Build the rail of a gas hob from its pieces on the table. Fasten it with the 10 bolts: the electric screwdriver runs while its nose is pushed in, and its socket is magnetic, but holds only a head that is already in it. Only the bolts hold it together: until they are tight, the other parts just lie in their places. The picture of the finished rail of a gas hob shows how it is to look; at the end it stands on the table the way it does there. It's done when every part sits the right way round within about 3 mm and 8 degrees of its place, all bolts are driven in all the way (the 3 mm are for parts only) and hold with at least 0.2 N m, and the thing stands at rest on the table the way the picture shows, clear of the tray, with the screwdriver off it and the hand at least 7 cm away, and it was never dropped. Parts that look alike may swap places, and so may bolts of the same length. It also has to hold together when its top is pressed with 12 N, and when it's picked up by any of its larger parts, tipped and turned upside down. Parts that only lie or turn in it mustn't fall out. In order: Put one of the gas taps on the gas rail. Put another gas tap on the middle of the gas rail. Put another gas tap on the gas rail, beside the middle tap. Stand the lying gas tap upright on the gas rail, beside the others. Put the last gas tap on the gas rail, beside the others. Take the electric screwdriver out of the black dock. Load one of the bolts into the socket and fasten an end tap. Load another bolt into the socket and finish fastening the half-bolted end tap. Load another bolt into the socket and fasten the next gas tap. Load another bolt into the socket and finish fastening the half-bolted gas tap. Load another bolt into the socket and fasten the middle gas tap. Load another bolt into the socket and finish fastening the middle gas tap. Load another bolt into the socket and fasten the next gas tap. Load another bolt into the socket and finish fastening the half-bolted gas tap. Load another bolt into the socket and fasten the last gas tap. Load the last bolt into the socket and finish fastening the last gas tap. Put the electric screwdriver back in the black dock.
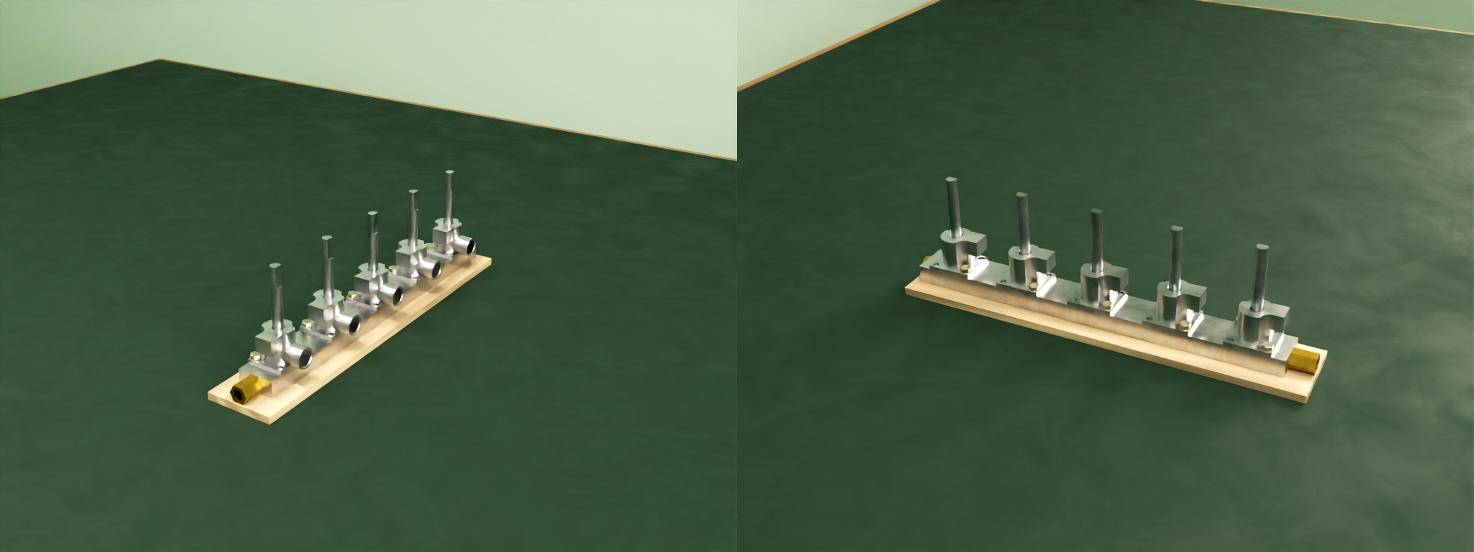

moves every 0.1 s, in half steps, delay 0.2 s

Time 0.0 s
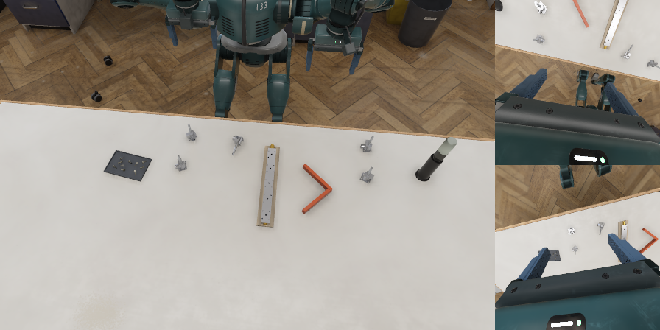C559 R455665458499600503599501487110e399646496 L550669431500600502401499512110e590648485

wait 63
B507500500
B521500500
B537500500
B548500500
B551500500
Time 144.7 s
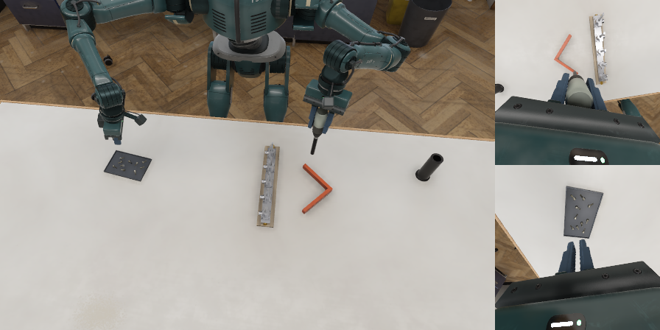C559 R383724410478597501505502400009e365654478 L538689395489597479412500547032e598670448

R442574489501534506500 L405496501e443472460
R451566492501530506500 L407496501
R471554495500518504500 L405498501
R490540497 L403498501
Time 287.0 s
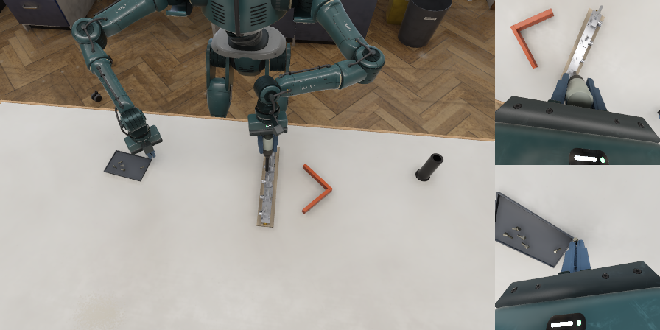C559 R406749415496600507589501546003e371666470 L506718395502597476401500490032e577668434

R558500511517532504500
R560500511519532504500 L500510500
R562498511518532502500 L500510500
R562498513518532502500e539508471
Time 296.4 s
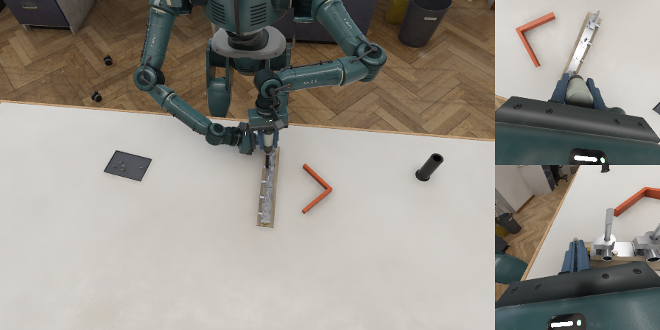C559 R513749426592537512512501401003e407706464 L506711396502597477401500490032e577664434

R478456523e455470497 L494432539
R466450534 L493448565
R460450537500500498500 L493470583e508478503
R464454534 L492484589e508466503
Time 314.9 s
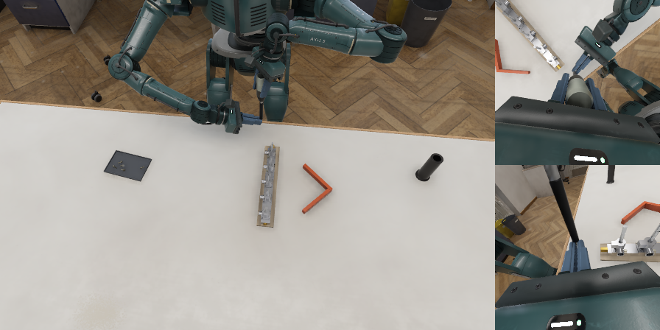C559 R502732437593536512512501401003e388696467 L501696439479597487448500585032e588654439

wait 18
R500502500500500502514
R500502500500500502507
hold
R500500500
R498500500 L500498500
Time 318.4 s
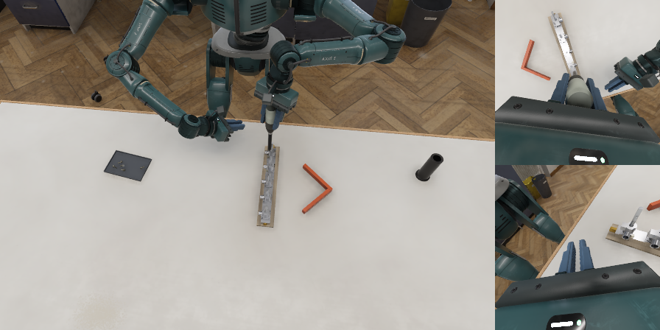C559 R485736435571553546554501416009e392687460 L508694401486597480418500557032e586654438

R463508494491466511500 L506554467
R463502492489466511500 L501550488498496500500
R463506494489466509500 L500550502
R463506492489466509500 L500540502
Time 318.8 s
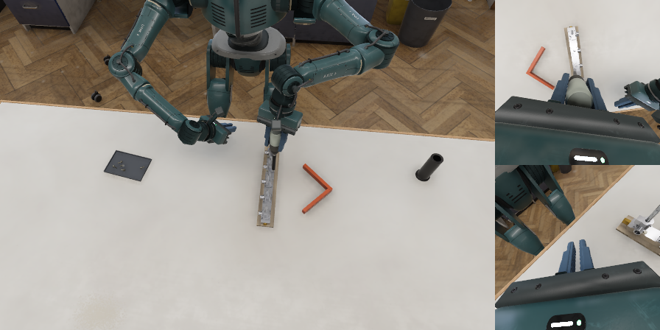C559 R477737434553562558574501433009e396684454 L510702388489597478411500545032e583656436

R463506490487466508500 L500524502
R463504490487464508500
R463504490487466508500
R463504490487466506500e509478489
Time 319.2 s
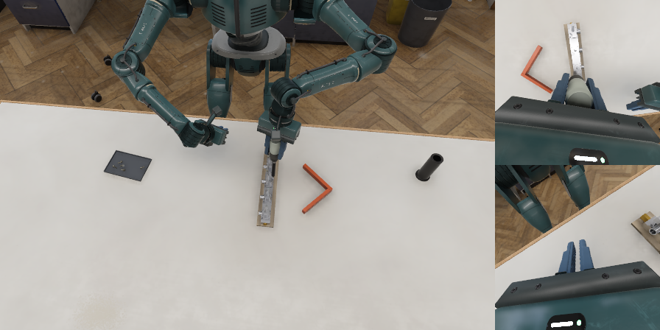C559 R469738432530571563590501457009e401680450 L510711388489597478410500544032e583660436

R462504488486464504500
R463504490486466504500
R462506488486466504500
R462506488486466502500
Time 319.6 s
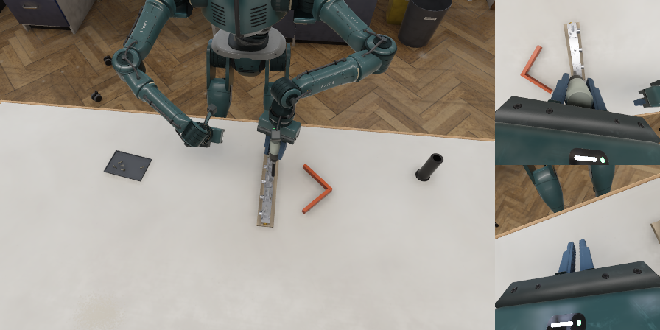C559 R461739430513578562598501479009e402676449 L510711388489597478410500544032e583660436

R464504486486464500500
R464502486484466500500
R464502486486466500500
R464504486486466498500
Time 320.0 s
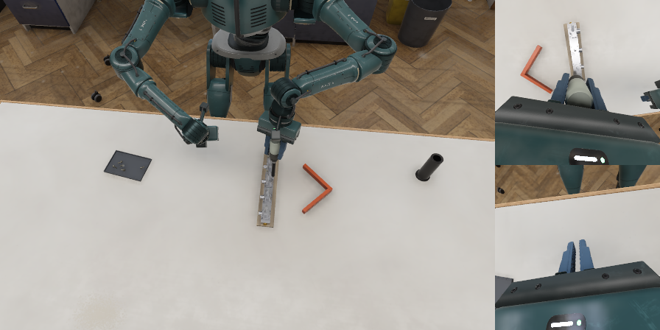C559 R453740428497584554600501505009e401674449 L510711388489597478410500544032e583660436

R466504486485466496500e481482506
R466504488485466496500
R466504486487466495500
R468504486487466495500
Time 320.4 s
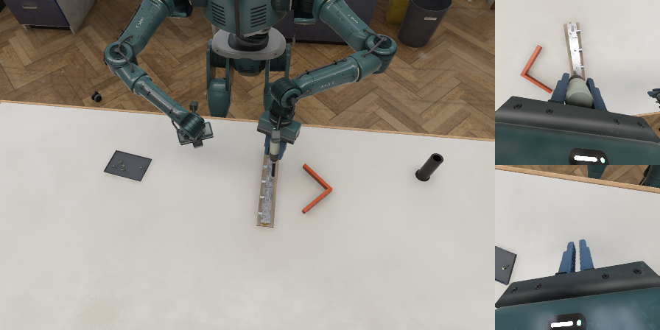C559 R446741425486590542595501530009e397671450 L510711388489597478410500544032e583660436

R468504486487466493500
R468504488489466491500
R470502487489466491500
R470502485489466491500
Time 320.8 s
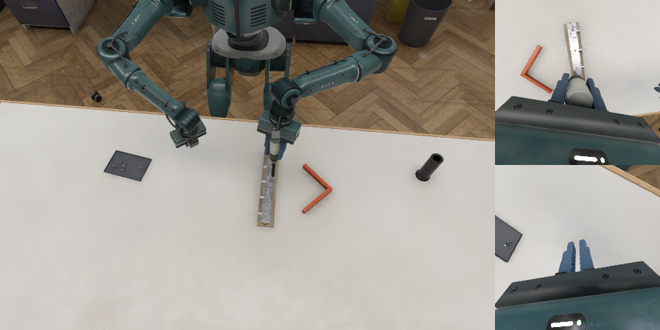C559 R438742423481594528584501554009e392668452 L510711388489597478410500544032e583660436

R470502485489466491500
R470502485491466489500
R470502487491466489500e470490524
R472504487491466489500
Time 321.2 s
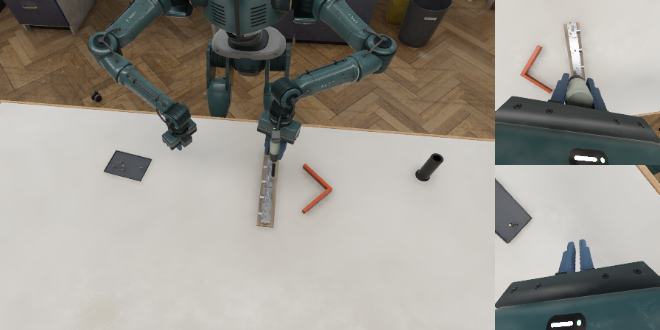C559 R431743420482597515567501574009e385667457 L510711388489597478410500544032e583660436

R472504487493466489500
R471504489494466487500
R471502489494466487500
R473502489494466487500
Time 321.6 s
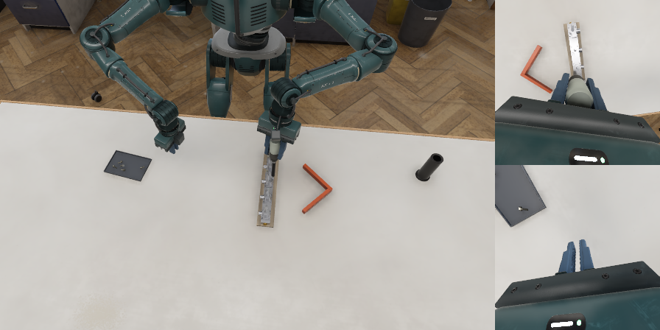C559 R424744417488599505546501589009e378666462 L510711388489597478410500544032e583660436

R473502489496466486500
R471502489498466486500
R471502491498464486500
R473502491498466486500
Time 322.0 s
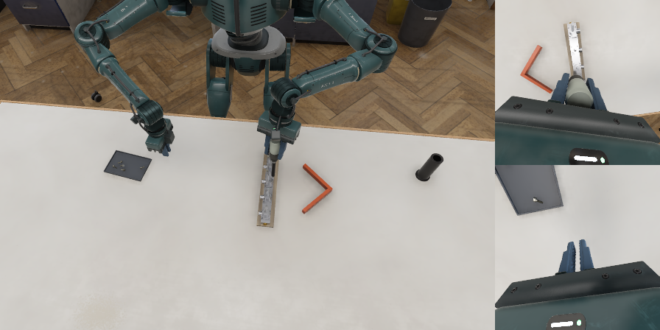C559 R417744414500600500518500598009e372666469 L510711388489597478410500544032e583660436

R473502491500466486500
R473502491500466486500
R471502491502464486500
R471502493502464486500
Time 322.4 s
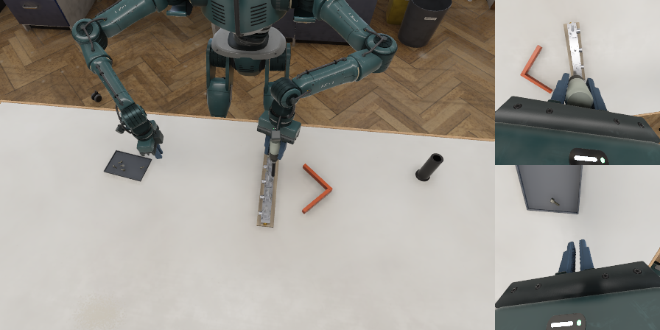C559 R411745412510600500495500600009e370667472 L510711388489597478410500544032e583660436

R471502495504466485500
R469502495505466487500
R471502493505464487500
R473502495507466487500
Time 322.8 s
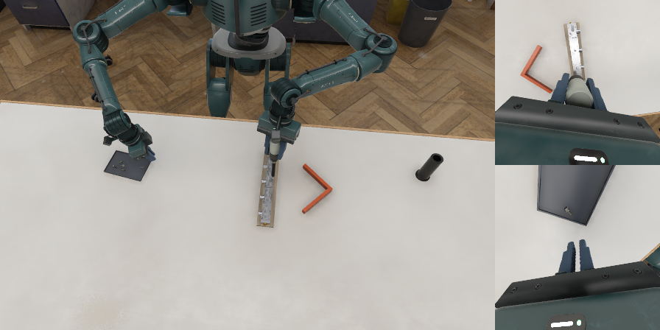C559 R404745410520598506470500595009e370669473 L510711388489597478410500544032e583660436

R471502495507466489500e521504473
R473502495507468491500
R481512496505476493500
R490526499504488496500
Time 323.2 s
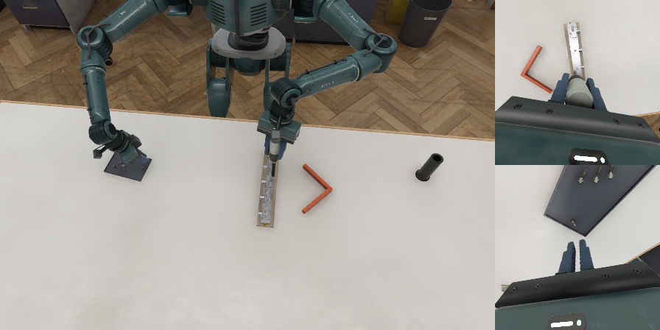C559 R398746408527595517446500584009e374671469 L510711388489597478410500544032e583660436

R496522500502496498500
hold
R500502500
hold
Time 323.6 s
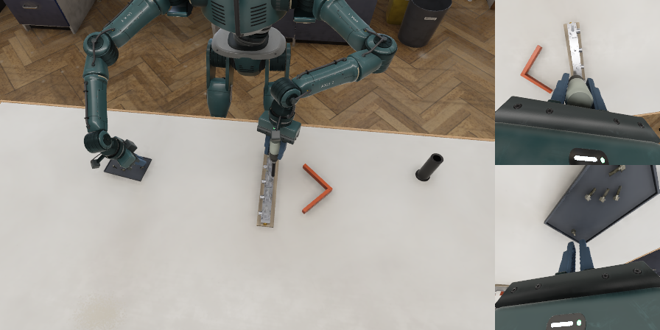C559 R395750407528593523437500577009e378674465 L510711388489597478410500544032e583660436

hold
hold
hold
hold
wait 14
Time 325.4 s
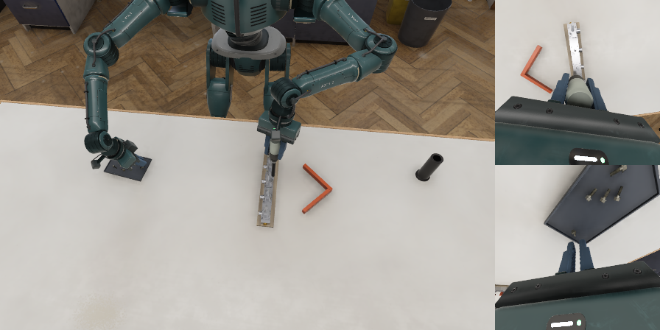C559 R395750407528593522437501577009e378674465 L510711388489597478410500544032e583660436

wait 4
R500506500 L500502500
R500518500 L500508500
R500526500500502500500 L500512500
R502522500 L500512500
R500514500 L500512500
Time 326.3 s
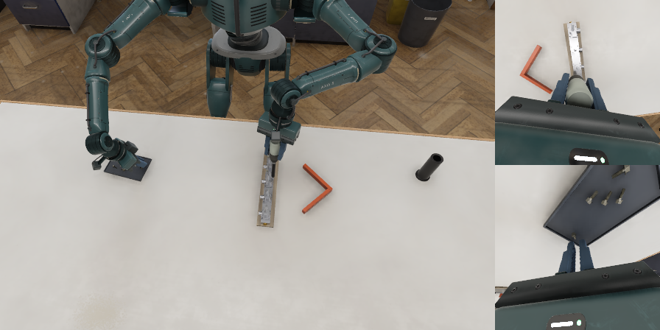C559 R395752407528593522437501578009e379675465 L510712388489597478410500544032e583660437

R500506500 L498510500
R498504500500500502491 L498508498
L498506498
R500502500500500500500 L500504498
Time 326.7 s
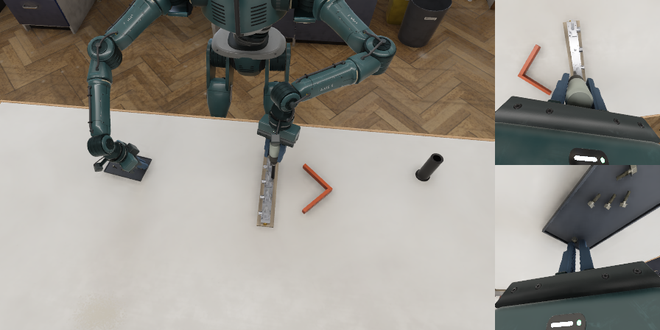C559 R395755407529593522437501578009e380677464 L510715388489597478410500544032e583662436

R500502500 L502502500
L502500502
L500498504
hold
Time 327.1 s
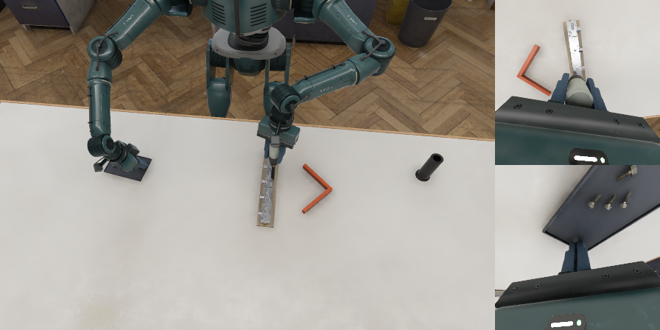C559 R395755407528593522437500578003e380677464 L510716388489597478410500544032e583662436

L498498502
L498498500
L496498498
hold
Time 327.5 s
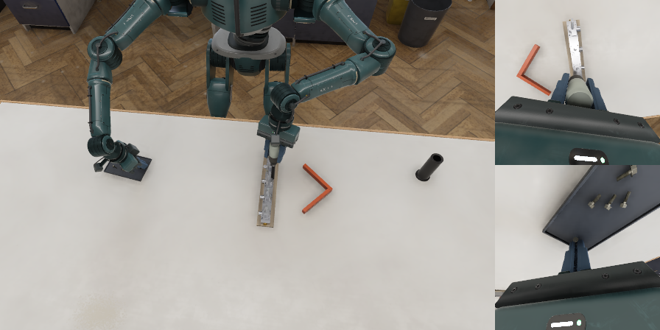C559 R395755407528593522437500578003e380677464 L510716388489597478410500544032e583662437

L500502500
hold
L502502500
hold
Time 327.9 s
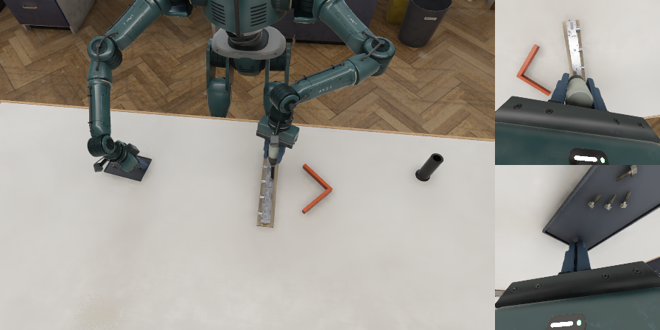C559 R395755407528593522437500578003e380677464 L510716388490597478410500544032e582662436

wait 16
R500498502 L500500500
R504480502498498502500 L500508500
R514462500496494504500 L500514500
R540466501491486509500 L500512500
